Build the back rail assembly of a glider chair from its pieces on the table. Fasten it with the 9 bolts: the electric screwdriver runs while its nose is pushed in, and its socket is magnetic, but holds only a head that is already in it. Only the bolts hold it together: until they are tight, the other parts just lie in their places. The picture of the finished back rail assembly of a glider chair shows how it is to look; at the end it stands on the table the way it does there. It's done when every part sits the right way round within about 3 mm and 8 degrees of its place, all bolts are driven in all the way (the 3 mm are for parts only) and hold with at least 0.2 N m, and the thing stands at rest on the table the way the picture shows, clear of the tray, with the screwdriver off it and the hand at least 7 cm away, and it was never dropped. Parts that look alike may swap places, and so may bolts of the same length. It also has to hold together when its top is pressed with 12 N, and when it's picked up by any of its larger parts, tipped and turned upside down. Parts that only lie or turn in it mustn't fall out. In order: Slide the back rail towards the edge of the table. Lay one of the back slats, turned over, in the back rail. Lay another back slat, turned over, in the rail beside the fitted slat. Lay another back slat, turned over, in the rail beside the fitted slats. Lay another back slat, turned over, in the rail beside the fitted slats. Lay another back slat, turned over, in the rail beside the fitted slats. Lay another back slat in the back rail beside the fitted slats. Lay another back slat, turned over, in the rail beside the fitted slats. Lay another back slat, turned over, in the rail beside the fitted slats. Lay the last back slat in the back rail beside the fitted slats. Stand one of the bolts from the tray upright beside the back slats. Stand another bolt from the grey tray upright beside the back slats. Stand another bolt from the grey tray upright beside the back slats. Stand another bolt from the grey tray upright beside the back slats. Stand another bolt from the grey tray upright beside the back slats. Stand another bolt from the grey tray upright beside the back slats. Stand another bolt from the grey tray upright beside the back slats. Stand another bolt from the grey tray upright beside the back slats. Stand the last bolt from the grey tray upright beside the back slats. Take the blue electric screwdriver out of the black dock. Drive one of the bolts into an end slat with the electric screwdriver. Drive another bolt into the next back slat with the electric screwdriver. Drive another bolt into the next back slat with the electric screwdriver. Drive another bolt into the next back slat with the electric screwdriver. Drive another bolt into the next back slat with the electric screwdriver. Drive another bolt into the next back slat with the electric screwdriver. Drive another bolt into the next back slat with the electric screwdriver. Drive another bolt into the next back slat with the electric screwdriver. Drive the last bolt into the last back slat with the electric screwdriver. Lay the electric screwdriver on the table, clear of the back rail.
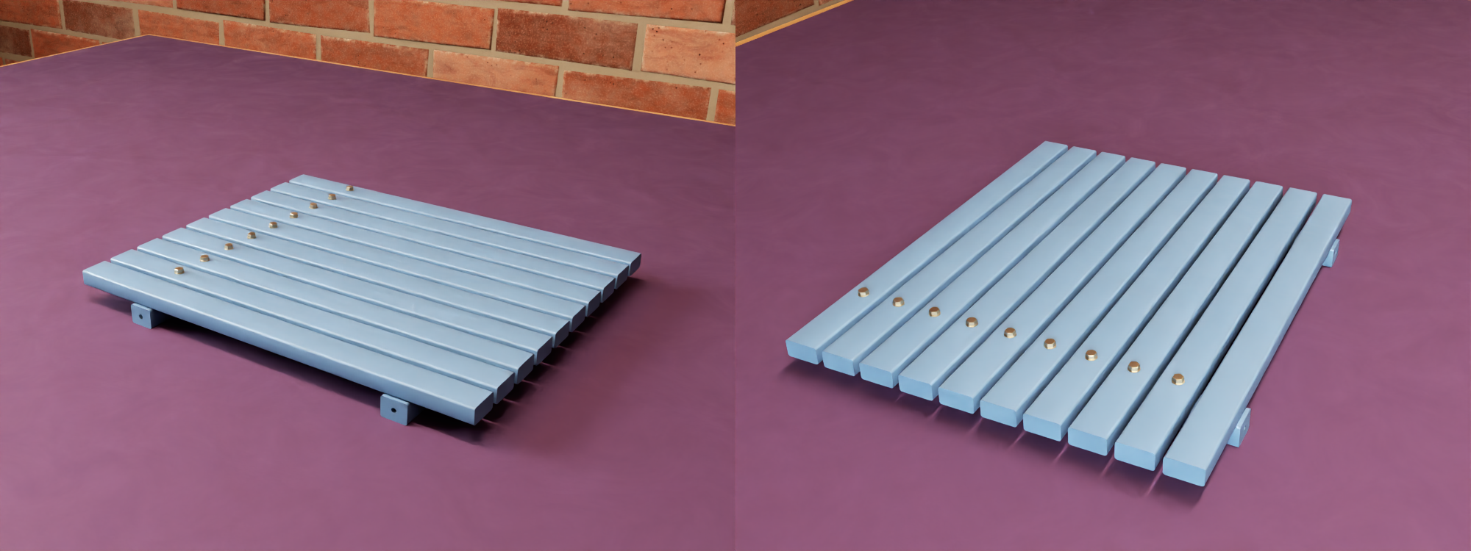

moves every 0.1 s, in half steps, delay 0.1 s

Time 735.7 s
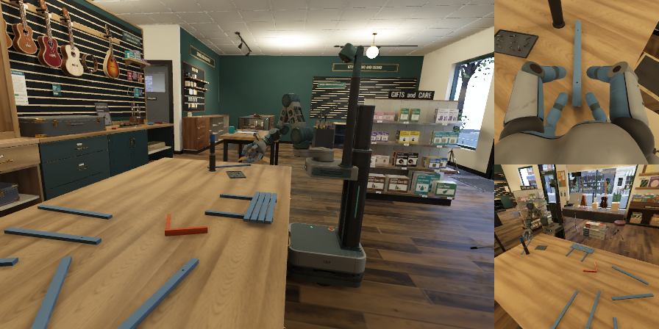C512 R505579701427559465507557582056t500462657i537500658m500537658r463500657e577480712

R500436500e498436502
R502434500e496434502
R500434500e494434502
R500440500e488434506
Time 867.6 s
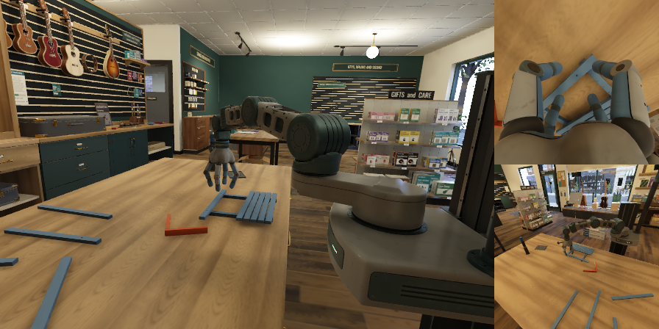C512 R475579525500600499598499482102t500438663i572500662m500558662r429500662e510501464

Rt500477495i538500480r465500483
Ri517500488m500513496r484500490
Ri510500492r490500492
Rr493500494
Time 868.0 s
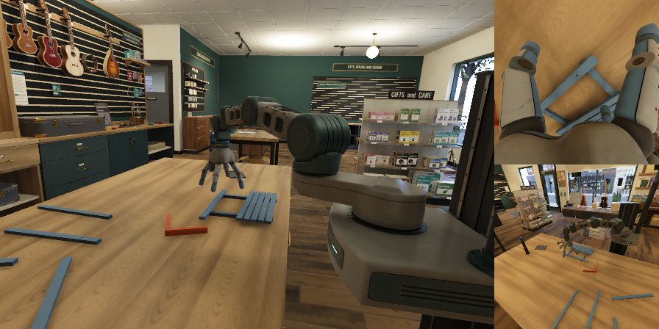C512 R475579525500600499598499482161t500407658i620500642m500592658r382500643e510501464

hold
Rt500505500m500495500
Rt500512500m500488500
R501502502m500488500
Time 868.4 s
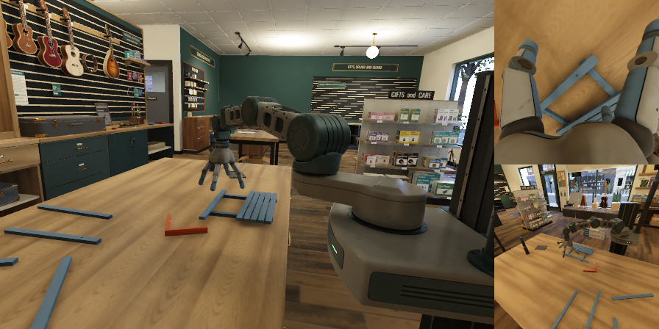C512 R475579525500600499598499482161t500410658i624500638m500590658r376500638e510501464

Rt500510499m500489499
Rt500510500m500489500
Rt500511500m500488500
Rt500512500m500488500
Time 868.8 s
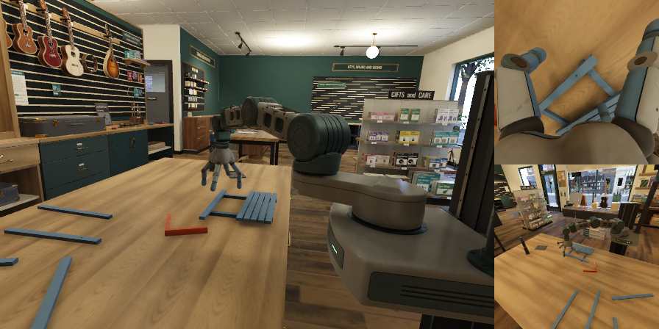C512 R475580525500600499598499482132t500425658i624500638m500575657r376500638e510501464

Rt500511500m500488500
Rt500511500m500488500
Rt500511500m500488500
Rt500511500m500488500
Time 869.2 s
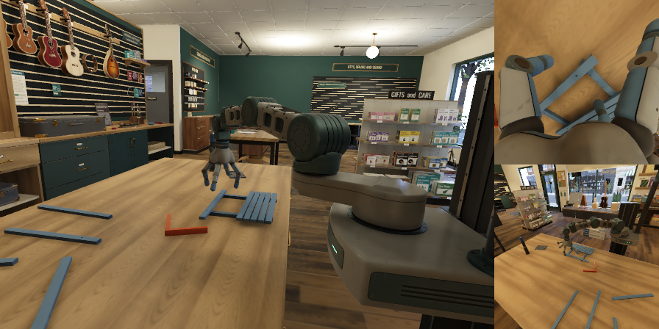C512 R475580525500600499598499482103t500439658i624500638m500561658r376500638e510501464

Rt500512500m500488500
Rt500512500m500488500
Rt500513500m500488500
Rt500513500m500488500
